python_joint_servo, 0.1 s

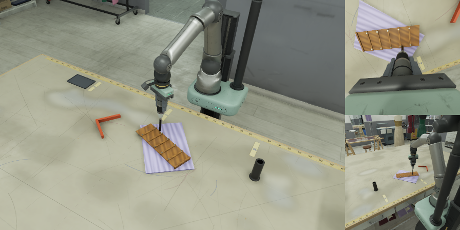R joints -10 17 -20 102 7 62 10, 516 -59 189, 0 -1 -100, -38 -92 1, 36. Torso joints 406. Base. Camera 1444 443 1030, -69 -33 -65, -47 88 5
arm.servo_j([-0.174, 0.304, -0.357, 1.778, 0.114, 1.078, 0.171])
arm.gripper.move(0.036)
torso.move(0.406)
base.move(0.000, 0.000, 0.000)

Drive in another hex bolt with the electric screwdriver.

arm.servo_j([-0.174, 0.302, -0.357, 1.777, 0.112, 1.080, 0.172])
arm.gripper.move(0.000)
